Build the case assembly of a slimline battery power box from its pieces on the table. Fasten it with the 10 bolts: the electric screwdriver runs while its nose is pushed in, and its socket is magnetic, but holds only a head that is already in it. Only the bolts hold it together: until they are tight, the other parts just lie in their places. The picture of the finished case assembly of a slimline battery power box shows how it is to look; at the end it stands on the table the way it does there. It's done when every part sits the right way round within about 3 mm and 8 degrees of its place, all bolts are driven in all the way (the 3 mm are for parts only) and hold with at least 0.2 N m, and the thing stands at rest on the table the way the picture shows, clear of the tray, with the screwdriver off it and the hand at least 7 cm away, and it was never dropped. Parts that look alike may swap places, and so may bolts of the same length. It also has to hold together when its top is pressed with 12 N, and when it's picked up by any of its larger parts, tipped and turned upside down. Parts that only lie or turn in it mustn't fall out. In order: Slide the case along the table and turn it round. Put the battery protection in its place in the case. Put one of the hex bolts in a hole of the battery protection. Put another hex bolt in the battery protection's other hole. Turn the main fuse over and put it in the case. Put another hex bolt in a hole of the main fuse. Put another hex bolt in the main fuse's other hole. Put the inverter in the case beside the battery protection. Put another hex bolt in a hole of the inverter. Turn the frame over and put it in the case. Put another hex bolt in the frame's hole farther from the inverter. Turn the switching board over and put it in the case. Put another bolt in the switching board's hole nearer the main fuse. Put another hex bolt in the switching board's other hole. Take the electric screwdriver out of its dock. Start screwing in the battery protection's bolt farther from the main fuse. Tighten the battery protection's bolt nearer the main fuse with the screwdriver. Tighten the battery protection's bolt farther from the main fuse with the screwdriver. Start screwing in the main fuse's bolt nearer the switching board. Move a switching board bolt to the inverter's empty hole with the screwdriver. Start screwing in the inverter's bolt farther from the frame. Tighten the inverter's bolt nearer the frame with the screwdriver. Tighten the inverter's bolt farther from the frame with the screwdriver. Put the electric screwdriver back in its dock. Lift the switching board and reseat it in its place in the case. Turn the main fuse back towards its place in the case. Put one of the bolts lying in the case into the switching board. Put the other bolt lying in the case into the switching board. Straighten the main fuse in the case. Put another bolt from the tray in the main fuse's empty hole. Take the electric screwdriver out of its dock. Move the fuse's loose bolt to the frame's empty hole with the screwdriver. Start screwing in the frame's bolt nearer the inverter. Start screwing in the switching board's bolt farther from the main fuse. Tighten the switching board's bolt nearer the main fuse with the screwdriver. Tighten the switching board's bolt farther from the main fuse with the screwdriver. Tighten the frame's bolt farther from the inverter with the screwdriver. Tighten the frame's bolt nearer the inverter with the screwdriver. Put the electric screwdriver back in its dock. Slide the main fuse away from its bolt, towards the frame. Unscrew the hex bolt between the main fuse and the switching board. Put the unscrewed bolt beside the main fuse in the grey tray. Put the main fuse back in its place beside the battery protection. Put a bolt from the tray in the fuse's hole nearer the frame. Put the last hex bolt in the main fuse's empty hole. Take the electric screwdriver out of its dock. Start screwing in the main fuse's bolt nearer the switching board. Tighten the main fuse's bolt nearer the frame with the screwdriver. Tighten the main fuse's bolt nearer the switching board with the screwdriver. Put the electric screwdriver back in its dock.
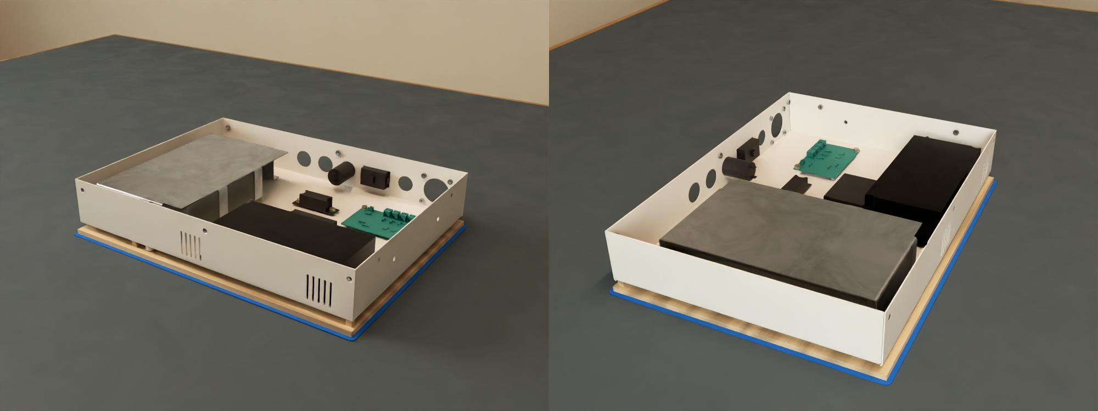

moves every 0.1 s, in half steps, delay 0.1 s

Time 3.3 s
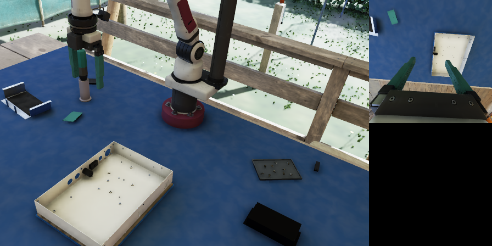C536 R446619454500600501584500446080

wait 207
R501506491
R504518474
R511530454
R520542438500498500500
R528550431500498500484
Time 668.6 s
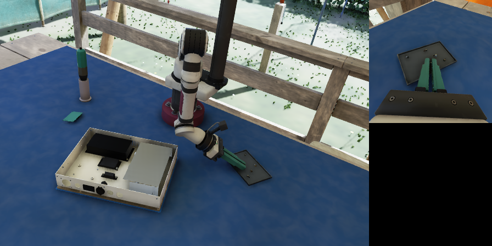C536 R570691459585553494493500400006

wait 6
R500500500500500500514
R498500499500500500504
hold
R500500500
hold
hold
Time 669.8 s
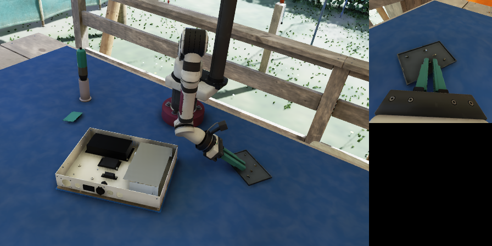C536 R570691459585553494493500400010

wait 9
R500498500
R500486500
R504474498498498499500
R515470493493490493500
R528472488488478486500
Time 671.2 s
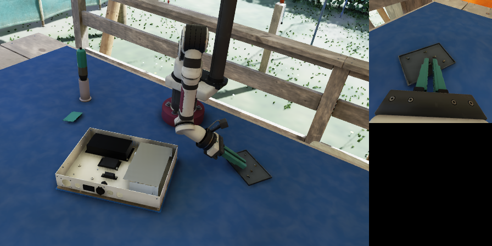C536 R570689459585552494493499400010

R539470487484466481500
R547468490483456475506
R544470497482450474500
R536474504483448475514
R527480510485446479500
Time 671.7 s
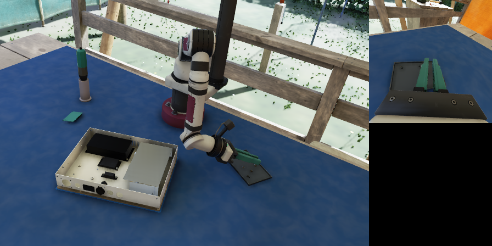C536 R580681456591538518525484405011

R517488515489444485500
R507496517491444489500
R498500516492444494500
R491506513494446501500
R486510509494448505500
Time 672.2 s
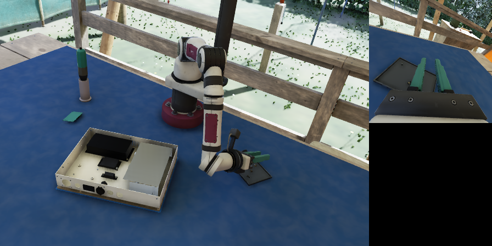C536 R584678460575530559567470432024

R482512504493452510500
R480514498493454517500
R480516490492458521500
R481516486490462525500
R482514480488468526500
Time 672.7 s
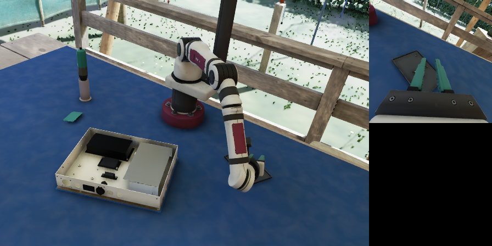C536 R579681460537541583593478469024

R486512478487472525500
R492512480488480523500
R496512482489486519500
R497514488491492513500
R499516494495496506500
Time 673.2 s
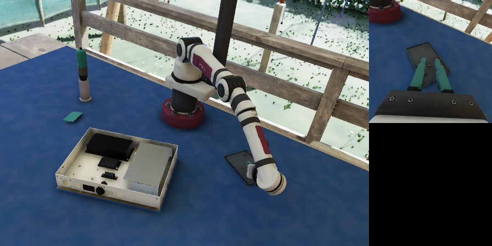C536 R576684454507555583600497493024

R498510499
R500504500
hold
hold
hold
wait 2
